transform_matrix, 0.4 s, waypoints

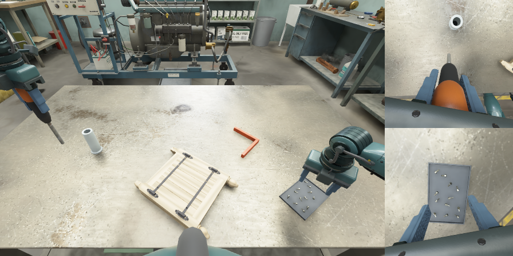R 420 -392 82, 7 -10 -99, -64 -77 3, 65. L 540 450 297, 0 0 -100, -27 -96 0, 37. Base. Head 0 41. Camera 114 0 587, 75 0 -66, 0 -100 0
right matrix: 0.764 -0.641 0.071 0.420 -0.634 -0.766 -0.103 -0.392 0.121 0.033 -0.992 0.082; gripper: 0.065
left matrix: 0.964 -0.267 0.000 0.540 -0.267 -0.964 0.001 0.450 -0.001 -0.001 -1.000 0.297; gripper: 0.037
base: 0.000 0.000 0.000
head: 0.000 0.716

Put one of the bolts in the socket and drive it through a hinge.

right matrix: 0.999 -0.034 0.015 0.402 -0.034 -0.999 -0.012 -0.376 0.015 0.011 -1.000 0.059; gripper: 0.009
left matrix: 0.964 -0.267 0.000 0.540 -0.267 -0.964 0.001 0.450 0.000 -0.001 -1.000 0.298; gripper: 0.027
